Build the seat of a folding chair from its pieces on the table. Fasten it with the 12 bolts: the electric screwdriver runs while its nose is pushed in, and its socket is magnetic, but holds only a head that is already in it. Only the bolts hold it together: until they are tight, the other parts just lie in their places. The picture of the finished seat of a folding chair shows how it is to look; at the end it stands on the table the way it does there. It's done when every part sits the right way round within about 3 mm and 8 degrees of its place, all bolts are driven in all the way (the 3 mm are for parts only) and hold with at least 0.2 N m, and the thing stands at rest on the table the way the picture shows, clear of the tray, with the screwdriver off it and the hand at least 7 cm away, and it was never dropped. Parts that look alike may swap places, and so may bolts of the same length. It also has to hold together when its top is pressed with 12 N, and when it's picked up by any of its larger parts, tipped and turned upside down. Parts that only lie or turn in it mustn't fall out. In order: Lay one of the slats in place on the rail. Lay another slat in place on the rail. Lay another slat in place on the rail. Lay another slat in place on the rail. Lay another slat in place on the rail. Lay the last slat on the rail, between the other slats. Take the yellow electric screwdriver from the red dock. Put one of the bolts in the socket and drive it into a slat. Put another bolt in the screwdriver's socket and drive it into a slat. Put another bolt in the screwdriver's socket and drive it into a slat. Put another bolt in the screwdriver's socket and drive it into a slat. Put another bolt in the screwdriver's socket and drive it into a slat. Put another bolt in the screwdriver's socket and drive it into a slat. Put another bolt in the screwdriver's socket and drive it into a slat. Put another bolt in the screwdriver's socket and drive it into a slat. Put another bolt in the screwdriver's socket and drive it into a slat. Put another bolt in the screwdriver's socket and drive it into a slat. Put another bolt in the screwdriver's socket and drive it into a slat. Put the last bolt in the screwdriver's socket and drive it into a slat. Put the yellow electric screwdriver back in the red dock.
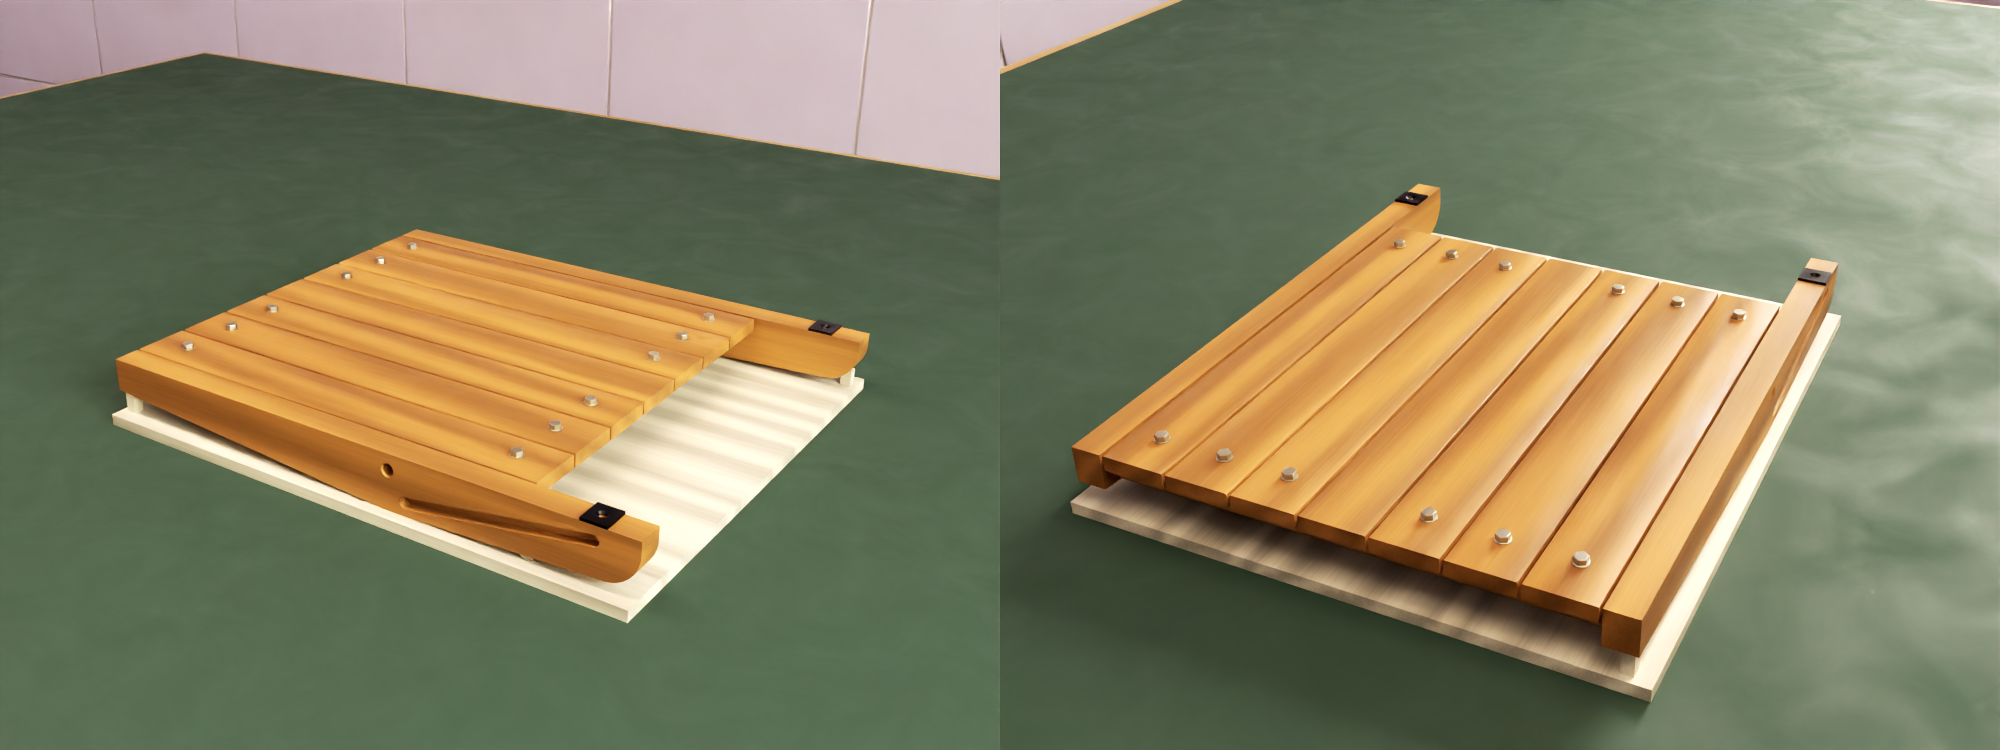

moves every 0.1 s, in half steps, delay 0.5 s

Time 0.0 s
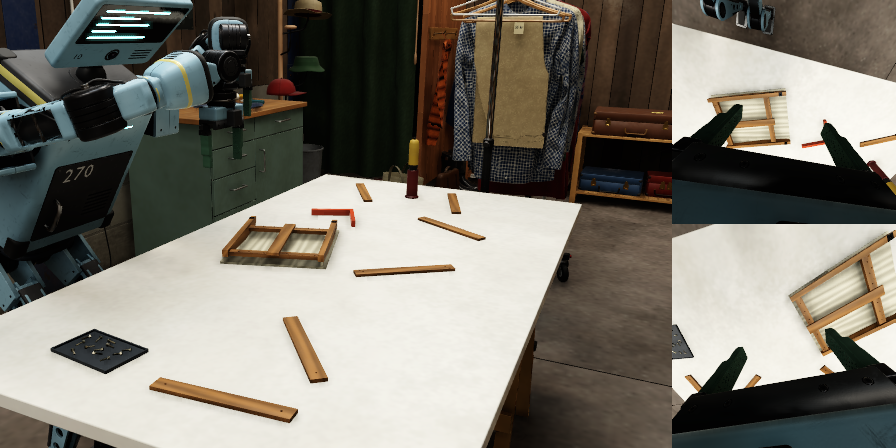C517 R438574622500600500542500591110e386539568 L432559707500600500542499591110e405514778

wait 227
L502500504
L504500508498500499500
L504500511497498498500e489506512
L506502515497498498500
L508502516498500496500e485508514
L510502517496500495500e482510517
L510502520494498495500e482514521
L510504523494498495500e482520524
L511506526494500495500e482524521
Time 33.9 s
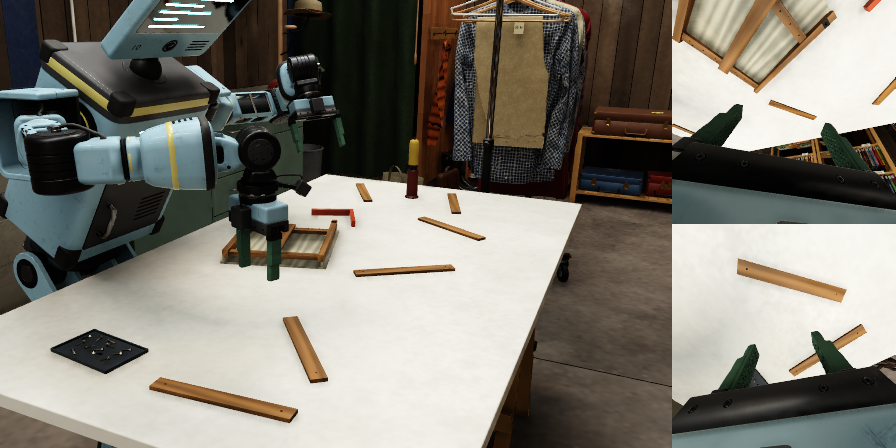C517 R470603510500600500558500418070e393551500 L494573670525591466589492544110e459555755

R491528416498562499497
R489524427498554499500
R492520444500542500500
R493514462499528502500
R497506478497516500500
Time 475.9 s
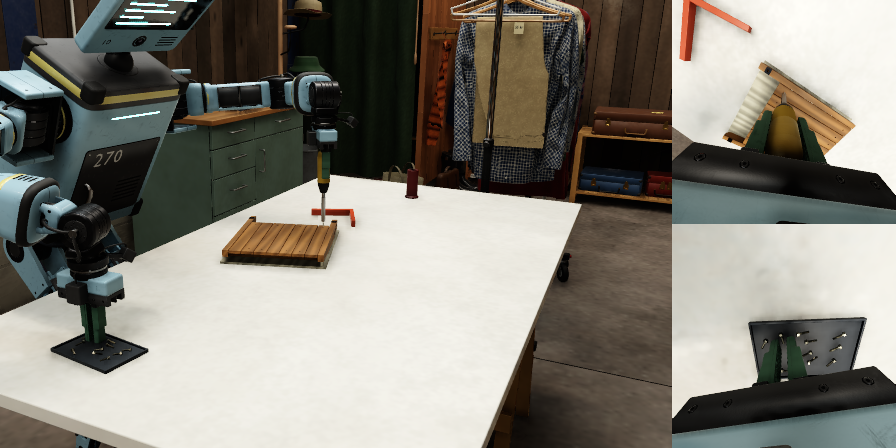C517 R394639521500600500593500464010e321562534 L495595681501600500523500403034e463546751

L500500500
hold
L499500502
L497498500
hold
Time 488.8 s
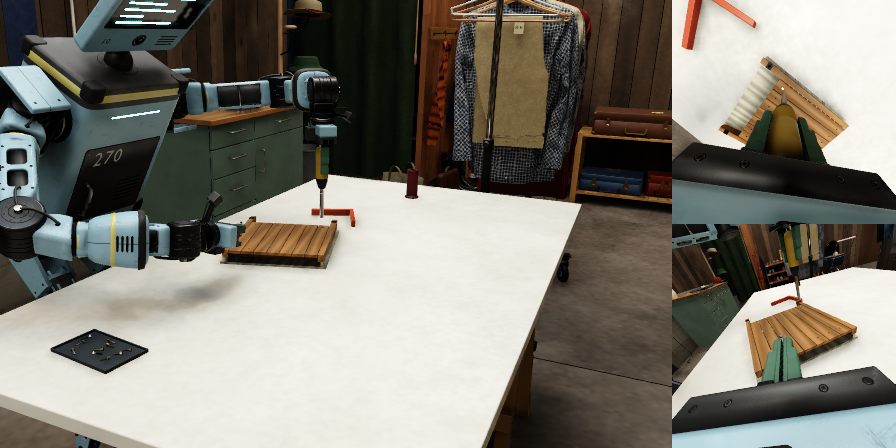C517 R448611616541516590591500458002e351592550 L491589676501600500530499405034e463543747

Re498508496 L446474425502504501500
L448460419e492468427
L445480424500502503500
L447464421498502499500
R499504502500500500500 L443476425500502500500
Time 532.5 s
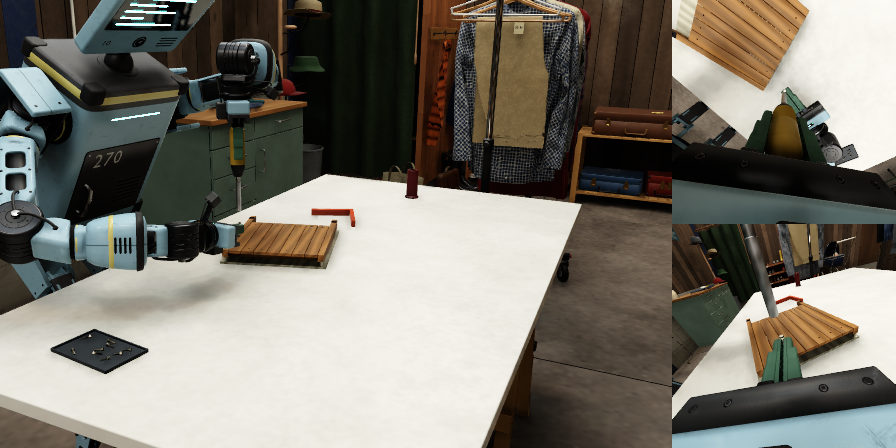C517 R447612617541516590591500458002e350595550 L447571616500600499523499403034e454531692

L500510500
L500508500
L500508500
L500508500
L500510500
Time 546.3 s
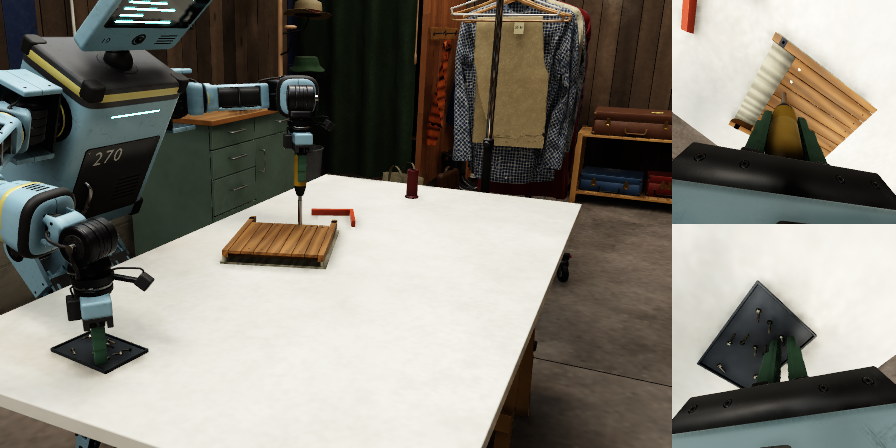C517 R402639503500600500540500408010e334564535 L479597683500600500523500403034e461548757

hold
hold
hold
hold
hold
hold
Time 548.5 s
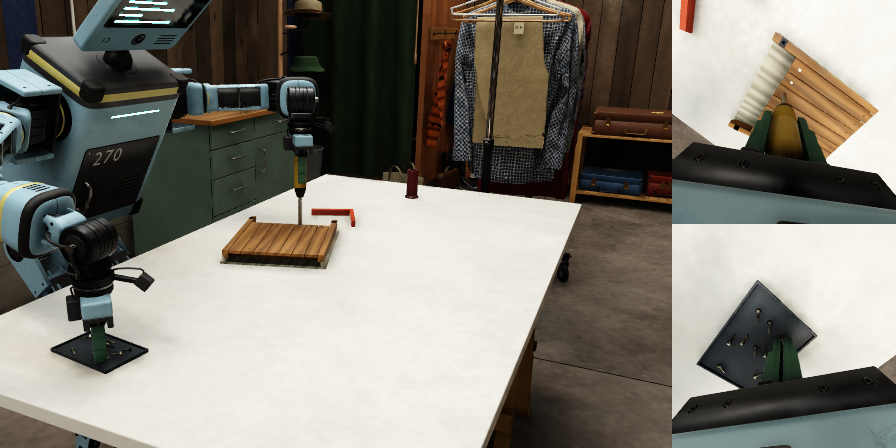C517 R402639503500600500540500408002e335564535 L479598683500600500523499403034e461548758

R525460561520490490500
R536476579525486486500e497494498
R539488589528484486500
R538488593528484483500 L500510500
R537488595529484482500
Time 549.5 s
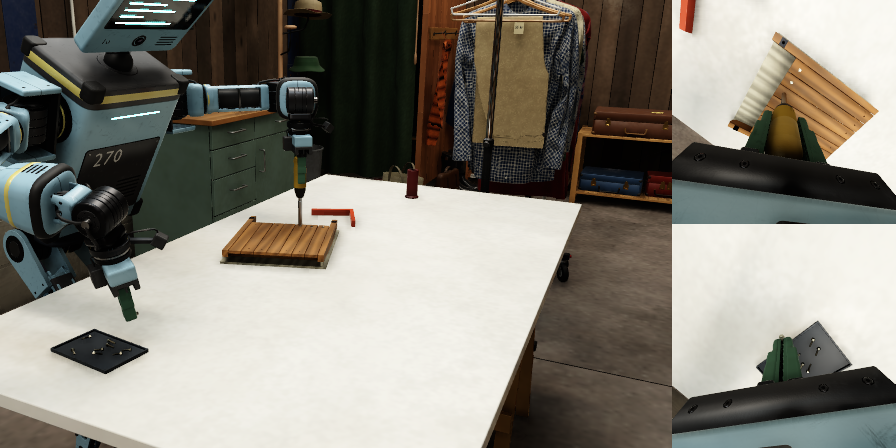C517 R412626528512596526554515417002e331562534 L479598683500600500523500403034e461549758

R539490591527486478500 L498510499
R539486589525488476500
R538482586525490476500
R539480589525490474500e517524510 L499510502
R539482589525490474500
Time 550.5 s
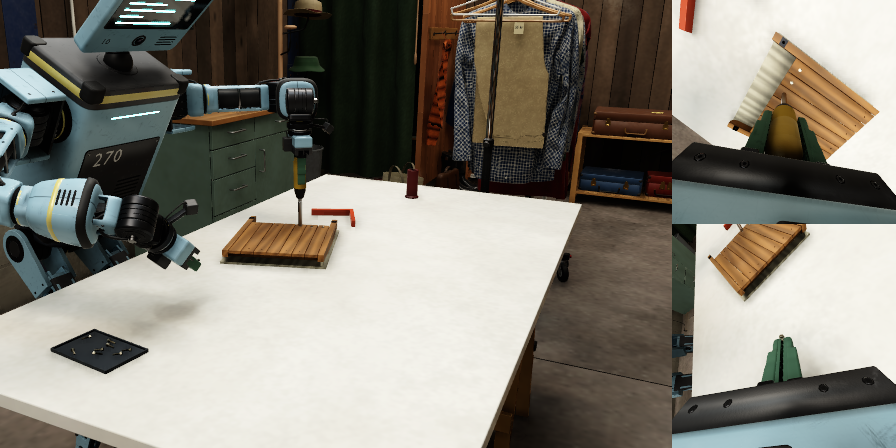C517 R433618580534559573582519446002e338573538 L479599683501600500523499403034e461549758

R533490579522496474500 L500510500
R530488570520496477500
R523490552515498484500
R514494535508500489500
R508496519
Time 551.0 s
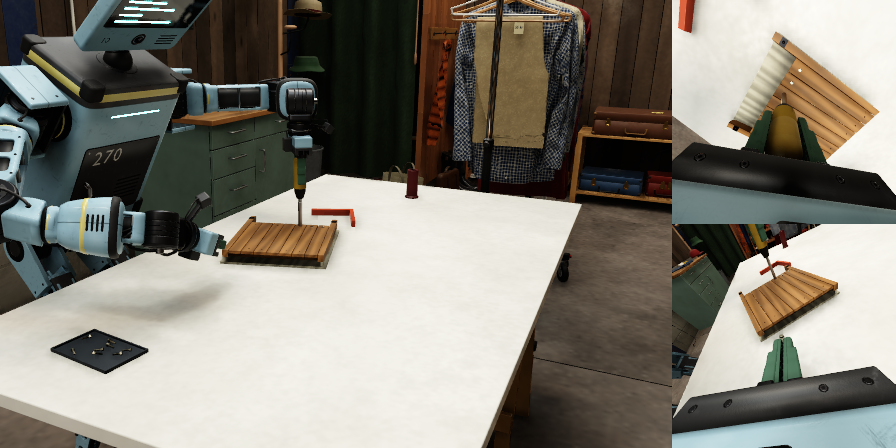C517 R442615601539534585589509455002e345587545 L479599683501600500523499403034e461549758

R502500507501500498500 L500510500
hold
hold
hold
hold
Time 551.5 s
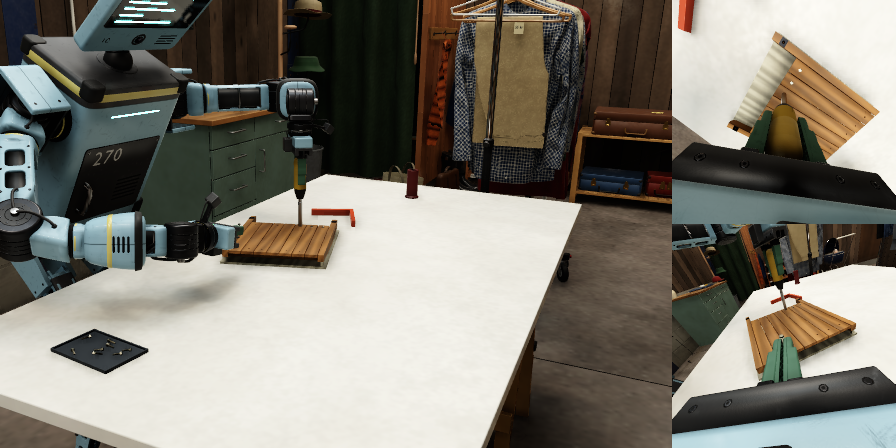C517 R447612616542516590591501458002e350595551 L479599683501600500523500403034e461549758

L500510500
hold
hold
hold
hold
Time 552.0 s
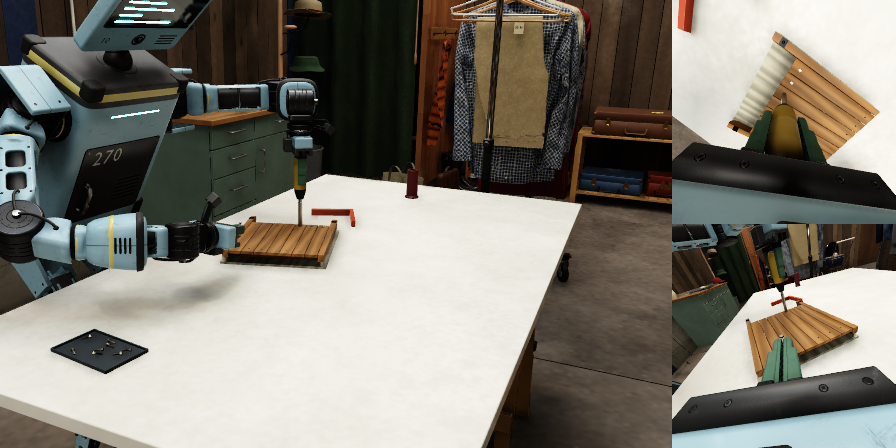C517 R448612617542516590591500458002e350595551 L479599683500600500524500403034e461549758

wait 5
L501504498500498500500
L501496498500496500500
L500490500498492499500
L500488500498488499500
L500484500500490500500
hold
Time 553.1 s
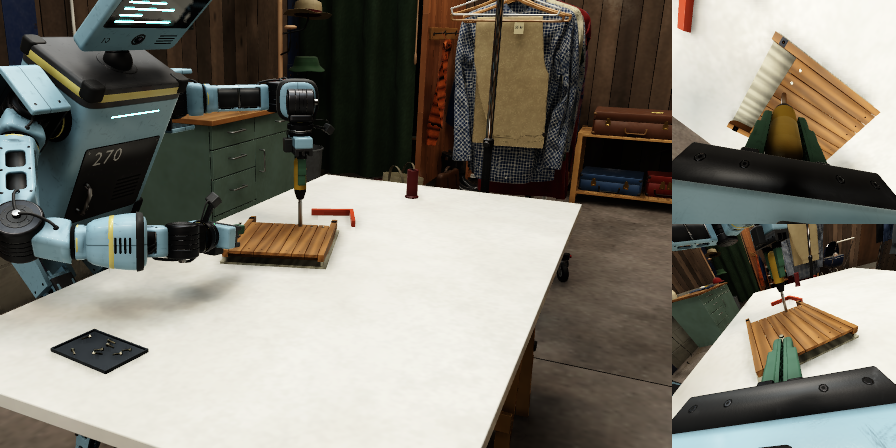C517 R448612617542516590591500458002e350595551 L479599683500600500523500403034e461549757

hold
hold
hold
R500500500
hold
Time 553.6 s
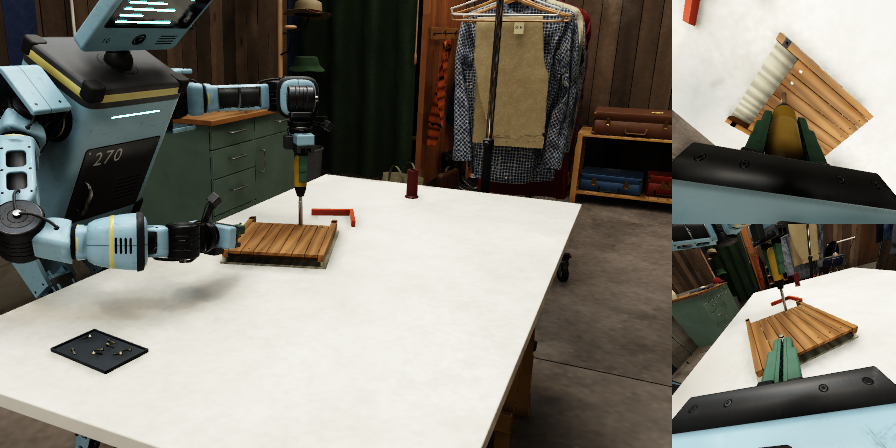C517 R448612617542516590591500458002e350595551 L479597683500600500531500405034e461548757

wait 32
L500496500
L501480498
L499460494
L492462481e504478485
L483474465
L471480441500502500500
L460478420500504500500
L457472413e513480422
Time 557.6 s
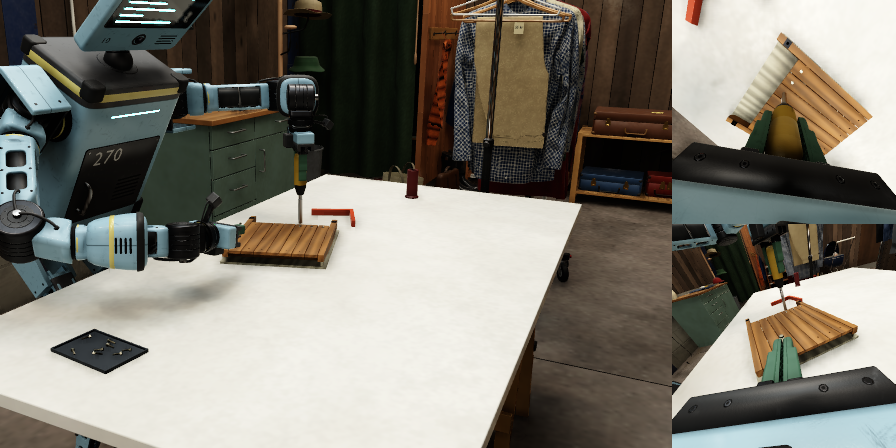C517 R448612617542516590591500458002e350595551 L479594683500600500531500405034e461547757

L459468415498502499500
L459466417497504500500
L459466417
L459464415500504500500e495474414
L456468412
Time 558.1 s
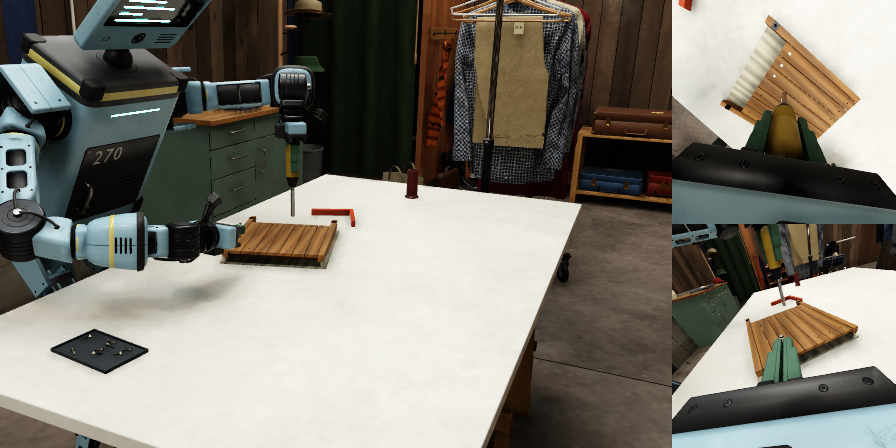C517 R448612617542516590591500458002e350595552 L471586666500600500529500404034e464542742

L455470409500502500500
L455466409498502499500e475474409
L457468413498504499500
L459468417
L466484432500502500500
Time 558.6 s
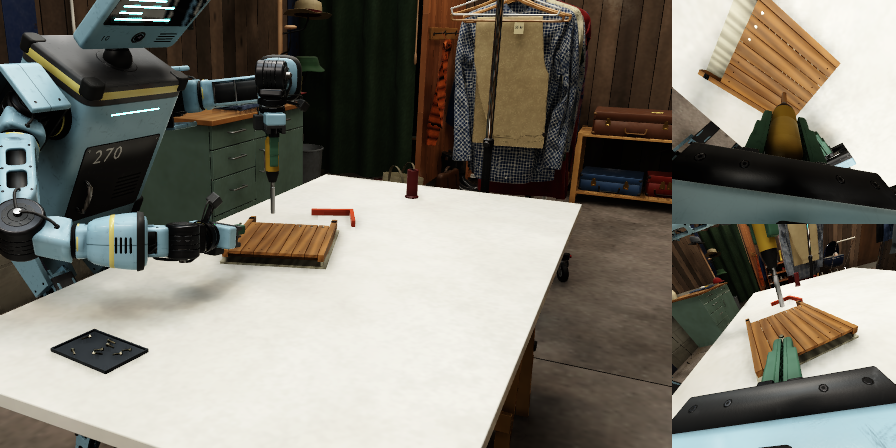C517 R448613617542516590591501458002e350595551 L461579645500600500526500403034e464537718

L477496450500502500500
L490506473
L497510490
L501514498e502502501
L500516500
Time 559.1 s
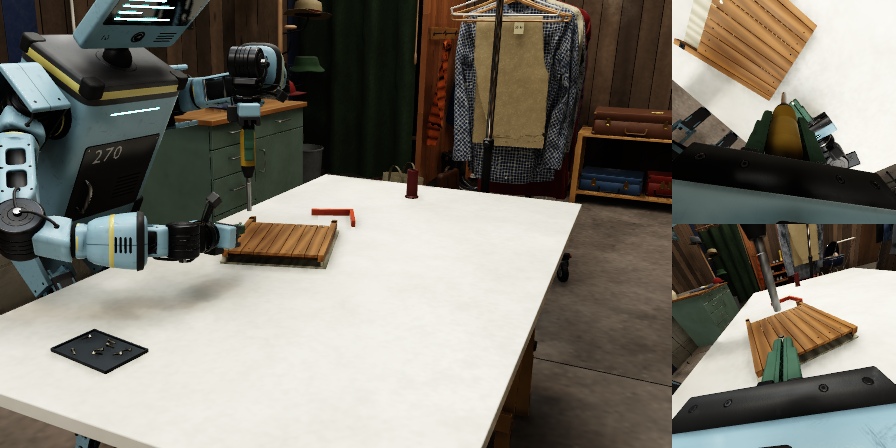C517 R448612617542516590591500458002e350595552 L449571621500600499524499403034e456532695

L500514500
L500514500
L502512501
L500508503
L499506502
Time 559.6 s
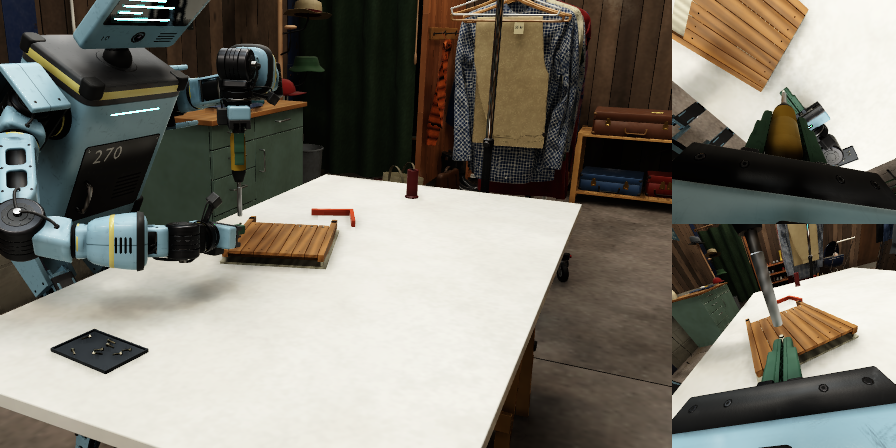C517 R448612617542516590591500458002e350595552 L448573616500600499523499403034e454533692

R500498500 L499508502
L500510500
L502512501
L500512500
L499512502
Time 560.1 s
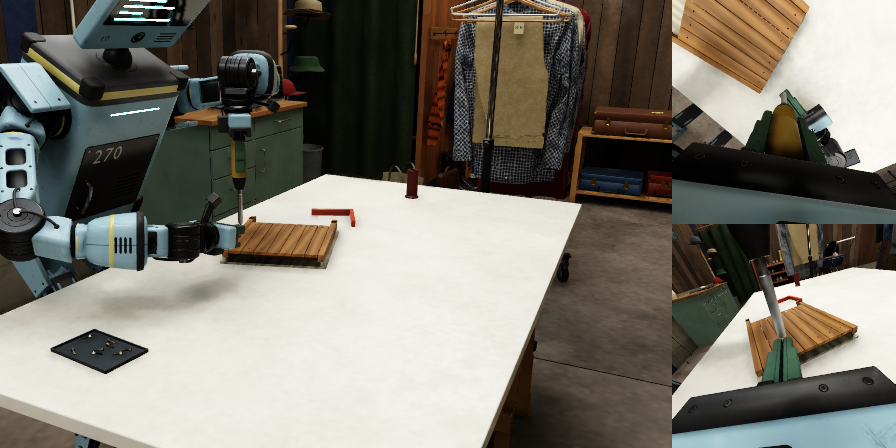C517 R448613617542516590591500458002e350595552 L448577616500600499523499403034e455534692

L499512502
hold
L500510500
hold
hold
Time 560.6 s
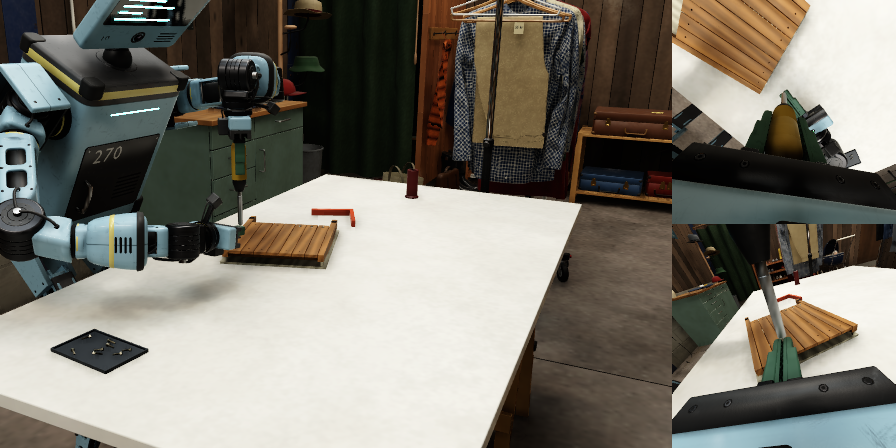C517 R448613617542517589591501458002e350594552 L448578616500600499523499403034e455535692

hold
L500502500
L500498500
hold
hold
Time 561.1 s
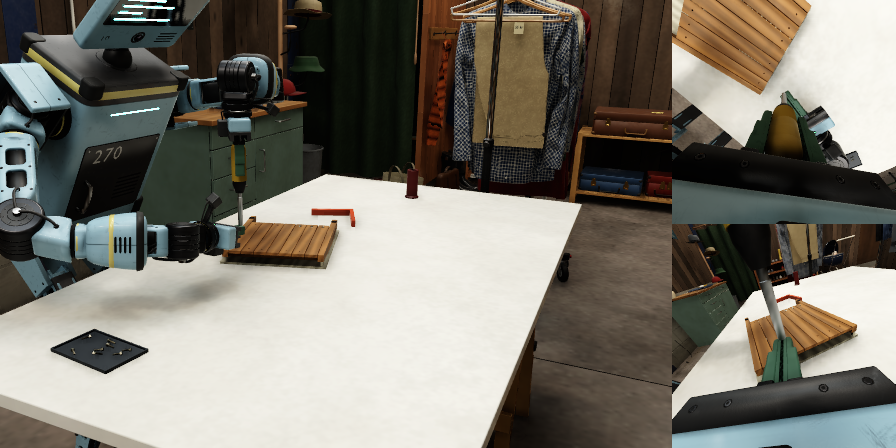C517 R448613617542516589591501458002e350594552 L448579616500600500523500403034e455536692

hold
hold
hold
hold
hold
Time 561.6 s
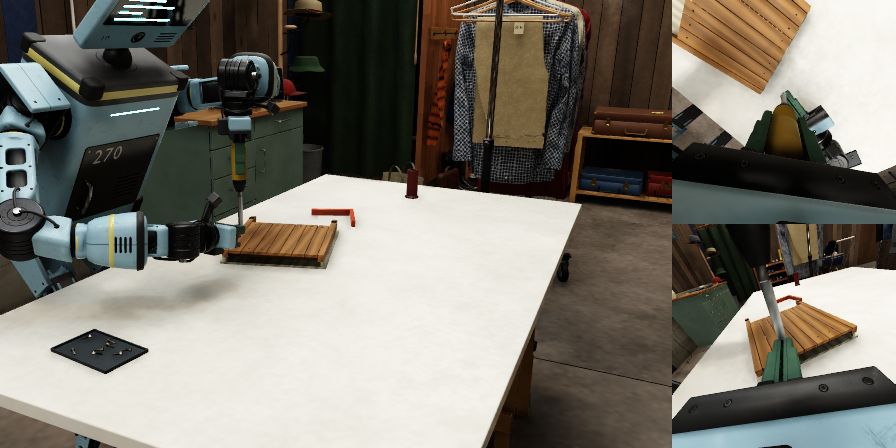C517 R448613617542516589591500458002e350594552 L448578616500600500523500403034e455535692

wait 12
R500498500501500498515
R500498500501500498513
hold
hold
hold
hold
hold
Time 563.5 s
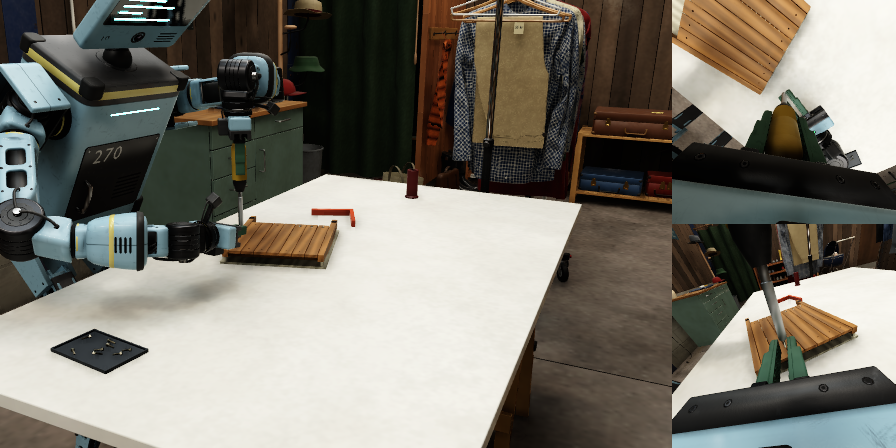C517 R448612617542515590591500458015e350595552 L447579616500600499523499403034e455536692

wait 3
L500496500
L500484500
L499468502
R492498487 L503468522
R485494466499500502500 L512482551
R475500439492502514500 L521500576
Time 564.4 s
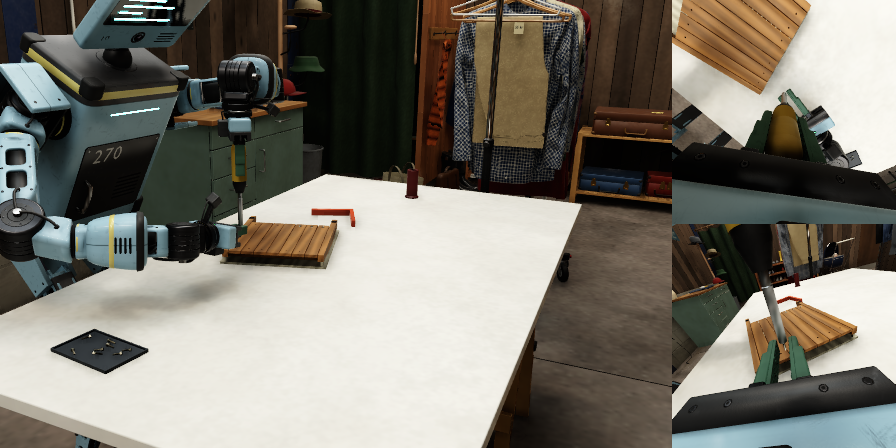C517 R448612617542515590591500458015e350595552 L448579616500600499523499403034e455536692

R470510413483504530503 L521512588e533510587
R464518401477506538500 L521518593
R458522399473508540495 L519518592
R456522398473510540500 L519518592e516514592
R458518396473514540500 L521520593
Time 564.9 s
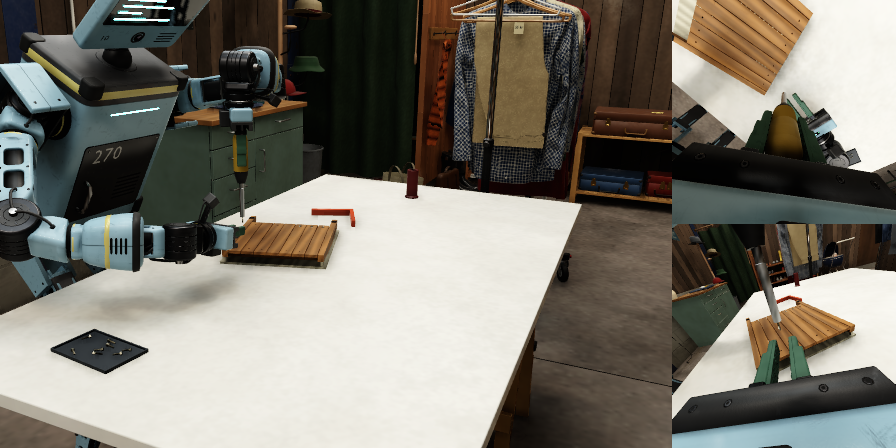C517 R446612612542517589591501458015e346592549 L449574624500600499523499403034e459534702

R459518397471516538500 L522520594
R462522397471516538500e488452483 L522520594
R463520395470518537500 L522520591
R463516395468520536500 L520522590e486512592
R459514395469522534503 L516520582
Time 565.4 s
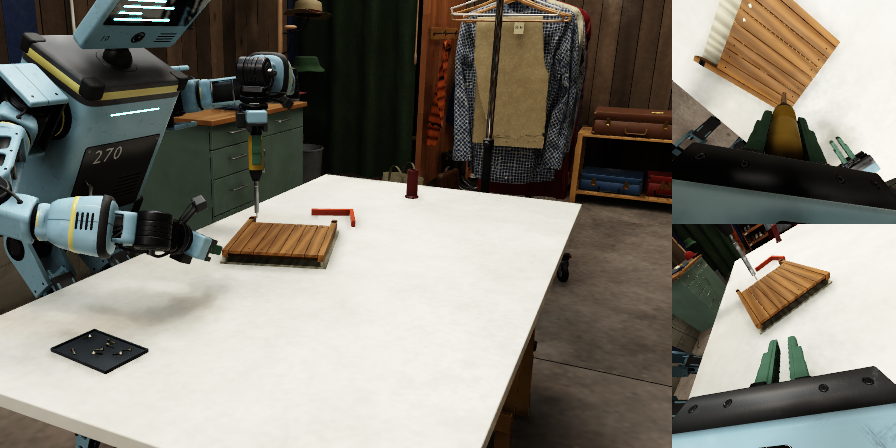C517 R435617584537550578582522448013e338576539 L455579649501600499523499403034e465538727

R458510396469522532500 L510516570
R456512398467524531494 L507512550
R461516401466524529500 L506506532
R461518401465526527500 L504500515
R461516399465526524500e502482497
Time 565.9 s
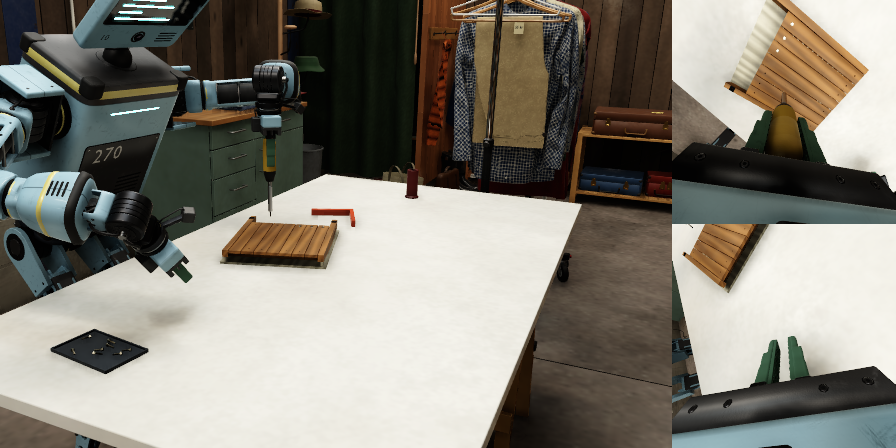C517 R425622556526580554562530427013e335565536 L461585674500600499523499403034e462543752

R460512400466524522500
R461508409470522517500
R471506431476516512500 L500498500
R483502455484510508500
R496500479492506504500
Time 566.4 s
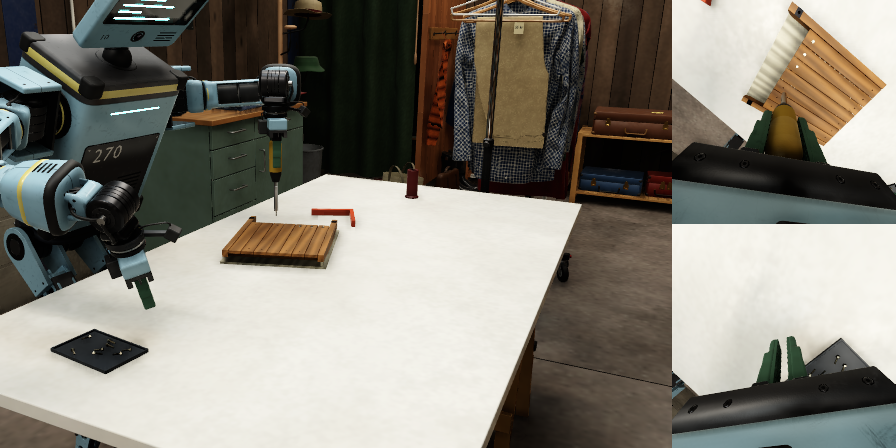C517 R413626528511597522535517408010e334560535 L462588684500600499523499403034e459545760

hold
hold
R500500500
hold
hold
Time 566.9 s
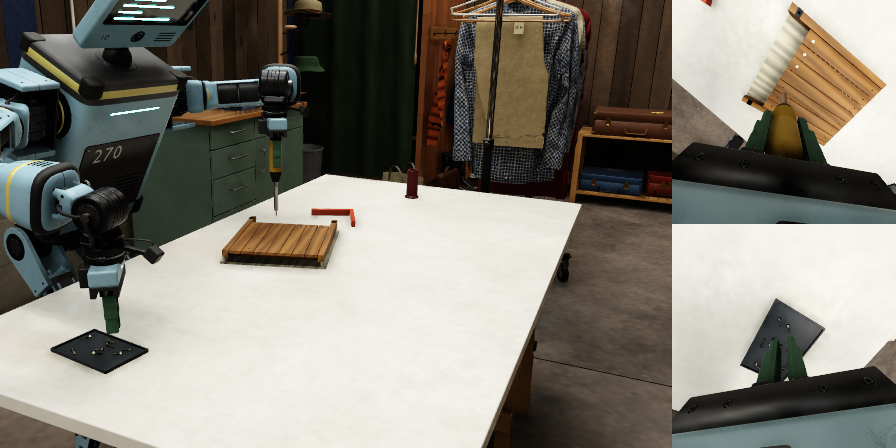C517 R406627509500600500518500402010e334559535 L462588684500600499523499403034e459545760

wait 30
R500510500500506500500 L502506501
R498526499500516500500 L503518502
R498540499500522500500 L503524502
R501546498500524500500 L503522502
R501538498500518500500 L500516503
R501526498 L500512503
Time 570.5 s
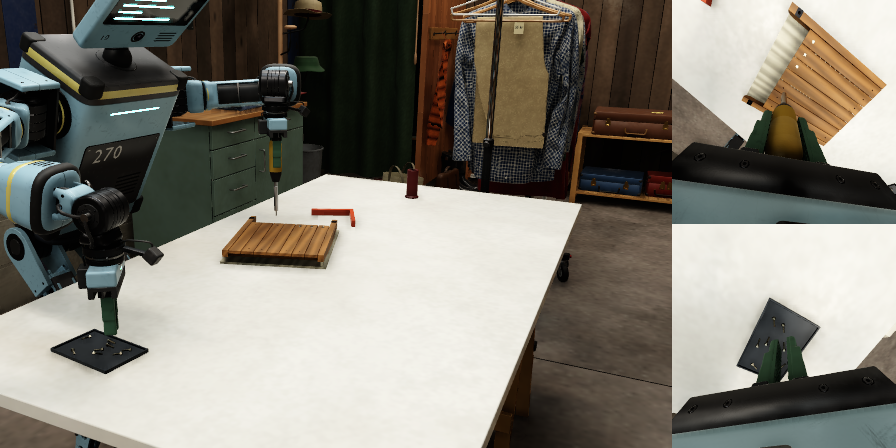C517 R406628508500600500517500401010e334559535 L462588684500600499523499403034e459545760

R500516500 L500510503
R500512500 L499508502
R500506500 L499506502
R500506500 L500506500
L503508500
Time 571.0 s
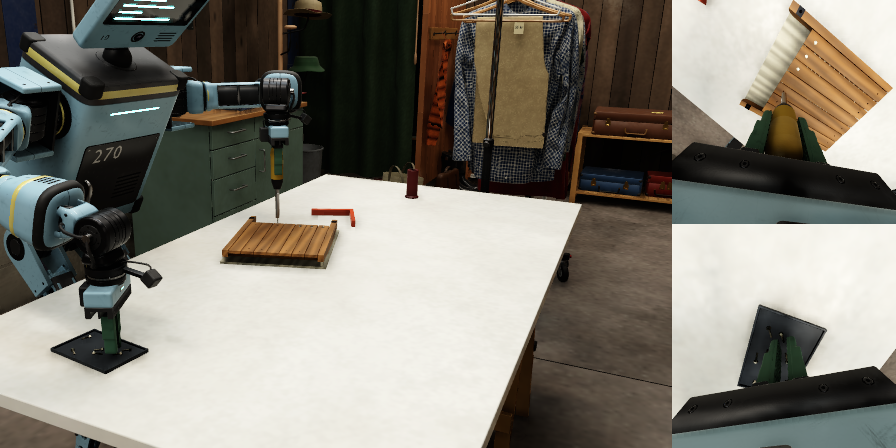C517 R406637508500600500500500400010e336563536 L463594684500600499523499403034e459548761

L503510500
hold
hold
L500502500
L498500499
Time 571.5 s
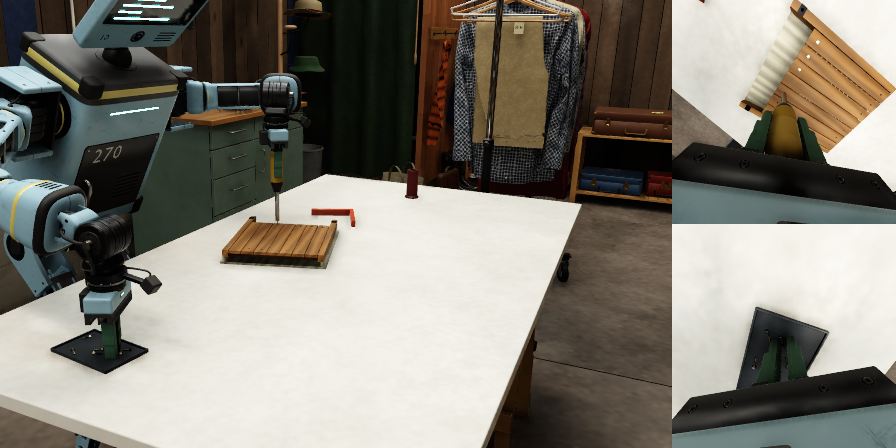C517 R406639508500600500501500400010e337563536 L463596685500600499523499403034e459549762

hold
L497498498
L500498497
hold
hold
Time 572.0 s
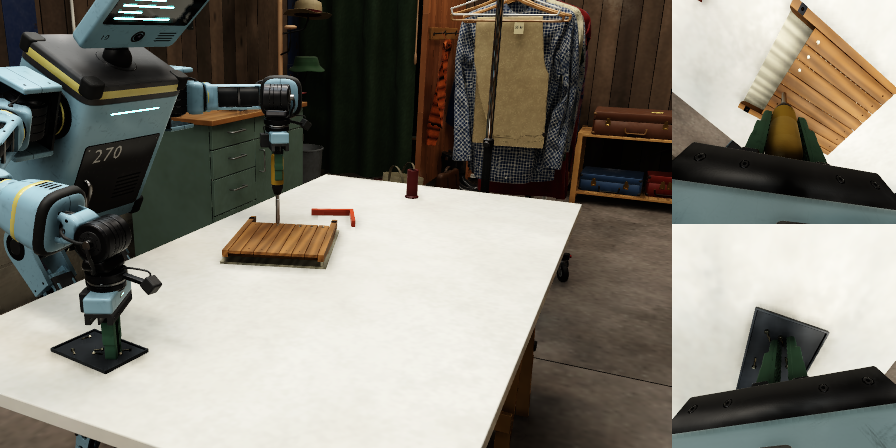C517 R406639508500600500501500400010e337563536 L463597685500600499523499403034e459549762

hold
hold
hold
hold
hold
